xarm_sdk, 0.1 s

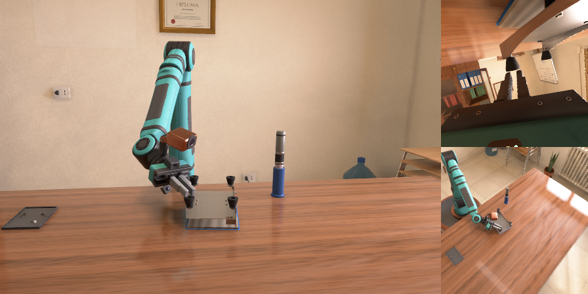R 637 -318 103, 96 3 -29, -3 100 0, 11. Base. Camera 1427 -802 418, -78 58 -21, 59 80 2
arm.set_servo_cartesian([636.9, -318.3, 103.0, 179.5, 73.3, -178.9])
arm.set_gripper_position(85)
base.move(0.0, 0.0, 0.0)

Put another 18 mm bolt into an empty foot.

arm.set_servo_cartesian([635.5, -322.1, 127.7, 180.0, 71.8, -179.9])
base.move(0.0, 0.2, 0.0)
